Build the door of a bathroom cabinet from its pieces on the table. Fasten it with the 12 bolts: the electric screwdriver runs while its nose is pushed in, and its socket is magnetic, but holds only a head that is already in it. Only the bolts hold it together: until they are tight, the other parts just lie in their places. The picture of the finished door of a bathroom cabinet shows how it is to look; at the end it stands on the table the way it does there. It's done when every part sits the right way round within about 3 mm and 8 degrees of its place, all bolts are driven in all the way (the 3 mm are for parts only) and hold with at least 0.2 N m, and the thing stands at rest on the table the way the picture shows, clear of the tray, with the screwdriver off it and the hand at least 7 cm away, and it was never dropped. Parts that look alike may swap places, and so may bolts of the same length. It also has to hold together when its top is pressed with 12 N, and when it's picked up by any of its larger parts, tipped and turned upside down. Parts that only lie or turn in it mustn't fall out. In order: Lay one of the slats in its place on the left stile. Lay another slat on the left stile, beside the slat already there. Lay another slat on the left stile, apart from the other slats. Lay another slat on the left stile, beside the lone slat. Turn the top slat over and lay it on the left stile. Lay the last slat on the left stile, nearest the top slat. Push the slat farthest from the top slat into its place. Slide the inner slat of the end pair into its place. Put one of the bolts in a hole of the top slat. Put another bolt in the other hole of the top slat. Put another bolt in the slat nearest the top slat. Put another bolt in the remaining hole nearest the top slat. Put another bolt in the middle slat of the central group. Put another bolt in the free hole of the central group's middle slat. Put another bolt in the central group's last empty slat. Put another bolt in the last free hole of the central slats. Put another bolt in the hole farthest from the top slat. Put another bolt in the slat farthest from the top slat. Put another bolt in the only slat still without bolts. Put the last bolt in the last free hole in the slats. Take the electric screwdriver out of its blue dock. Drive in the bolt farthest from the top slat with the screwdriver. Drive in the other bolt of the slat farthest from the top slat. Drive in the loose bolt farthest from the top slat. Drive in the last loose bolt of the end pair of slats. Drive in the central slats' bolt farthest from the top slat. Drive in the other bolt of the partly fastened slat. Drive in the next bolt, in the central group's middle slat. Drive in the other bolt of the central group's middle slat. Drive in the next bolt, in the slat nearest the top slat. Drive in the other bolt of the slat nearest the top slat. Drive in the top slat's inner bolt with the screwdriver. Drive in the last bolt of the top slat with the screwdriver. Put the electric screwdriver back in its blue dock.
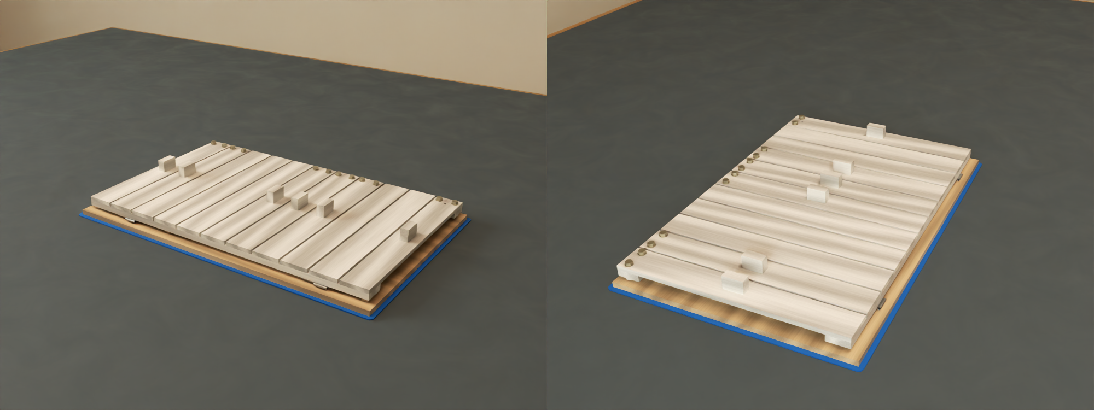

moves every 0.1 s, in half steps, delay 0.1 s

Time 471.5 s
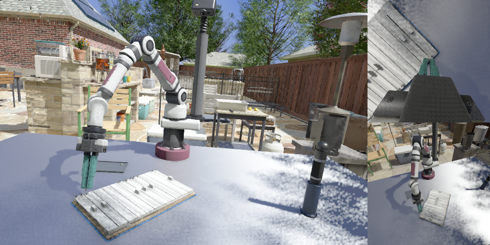C513 R438592406498594466400500506006

hold
hold
hold
hold
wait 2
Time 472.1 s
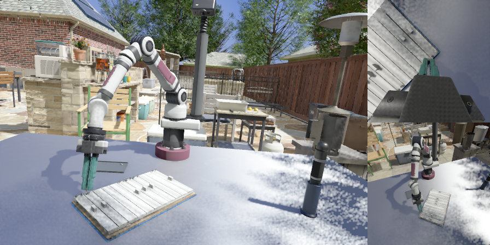C513 R438593406498594466400500505006

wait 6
R500502500
R500506500
R501508497
R501508497
hold
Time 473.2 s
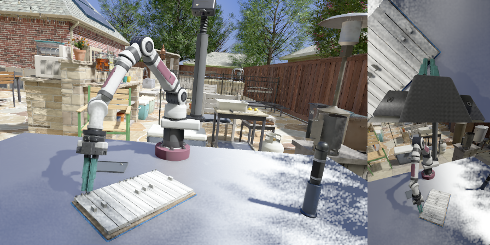C513 R438594406498594466400500505006

R500504500
hold
hold
hold
